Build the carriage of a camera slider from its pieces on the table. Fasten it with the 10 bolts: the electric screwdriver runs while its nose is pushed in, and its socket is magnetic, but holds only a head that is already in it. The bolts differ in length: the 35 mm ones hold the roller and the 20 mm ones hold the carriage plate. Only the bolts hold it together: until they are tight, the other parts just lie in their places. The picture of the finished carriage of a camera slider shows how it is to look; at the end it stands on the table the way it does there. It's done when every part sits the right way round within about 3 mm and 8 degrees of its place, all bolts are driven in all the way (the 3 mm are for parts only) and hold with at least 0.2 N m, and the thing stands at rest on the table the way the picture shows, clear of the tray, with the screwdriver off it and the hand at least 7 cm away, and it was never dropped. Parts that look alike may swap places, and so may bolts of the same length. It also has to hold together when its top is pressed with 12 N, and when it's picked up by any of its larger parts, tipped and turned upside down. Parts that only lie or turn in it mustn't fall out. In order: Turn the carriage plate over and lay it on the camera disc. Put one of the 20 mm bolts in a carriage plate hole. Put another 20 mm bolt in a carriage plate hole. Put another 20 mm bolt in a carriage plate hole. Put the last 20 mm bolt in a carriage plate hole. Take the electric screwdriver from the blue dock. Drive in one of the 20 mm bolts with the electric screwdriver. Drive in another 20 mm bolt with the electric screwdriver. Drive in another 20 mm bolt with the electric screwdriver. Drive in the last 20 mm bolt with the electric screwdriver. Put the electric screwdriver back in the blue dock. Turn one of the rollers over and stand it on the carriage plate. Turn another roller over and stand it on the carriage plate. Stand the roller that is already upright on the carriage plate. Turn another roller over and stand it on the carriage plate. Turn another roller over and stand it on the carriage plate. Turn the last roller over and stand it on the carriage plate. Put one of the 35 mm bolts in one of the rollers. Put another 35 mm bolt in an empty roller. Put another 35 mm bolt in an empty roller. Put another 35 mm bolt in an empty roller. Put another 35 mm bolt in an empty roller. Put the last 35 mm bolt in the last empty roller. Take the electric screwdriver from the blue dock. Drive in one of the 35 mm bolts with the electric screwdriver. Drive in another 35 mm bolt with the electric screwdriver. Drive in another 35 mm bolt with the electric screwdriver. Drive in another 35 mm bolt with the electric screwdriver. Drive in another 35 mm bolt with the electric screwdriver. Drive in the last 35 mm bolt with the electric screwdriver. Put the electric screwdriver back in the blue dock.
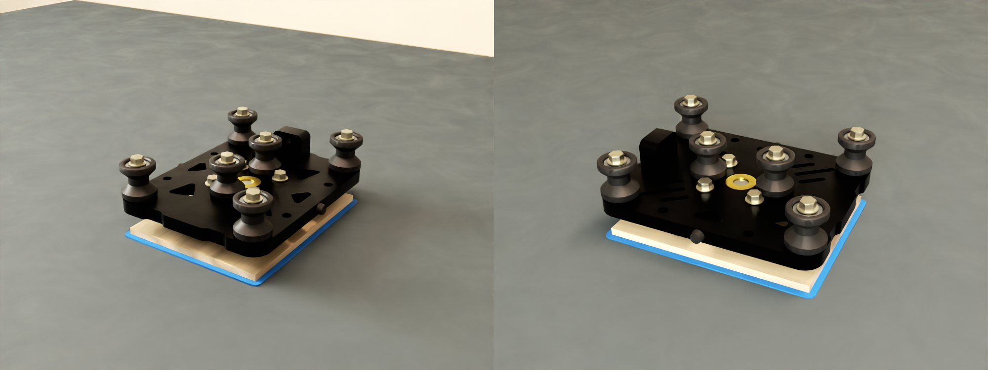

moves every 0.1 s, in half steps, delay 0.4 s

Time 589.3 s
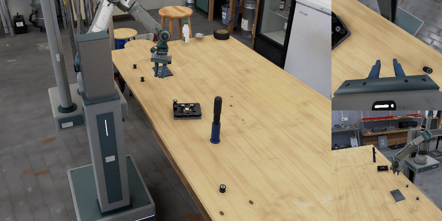C532 R489733695487595470416505554035e426622717

R434526566485478511500
R443528555486482509500
R456530540490486507500
R471528526496492504500
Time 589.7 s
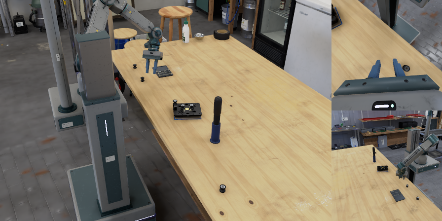C532 R474736716486589456407503537035e415629725

R487522511498496502500
R496514504
hold
hold
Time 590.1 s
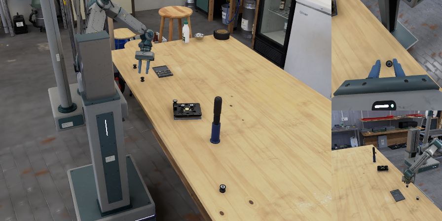C532 R464742726487583446403501525035e407637731

hold
hold
hold
hold
